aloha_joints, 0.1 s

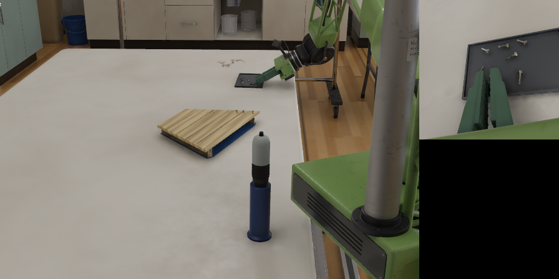R joints 17 65 82 77 62 38, 1037 -88 770, 34 79 -50, 92 -40 0, 6. Torso joints 619. Base. Camera -717 714 1381, 86 -31 -39, -35 -94 -2
[0.304, 1.134, 1.424, 1.345, 1.084, 0.666, 0.06, 0.619, 0.000, 0.000, 0.000]

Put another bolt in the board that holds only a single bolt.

[0.304, 1.130, 1.426, 1.344, 1.085, 0.669, 0.00, 0.620, 0.000, 0.000, 0.000]
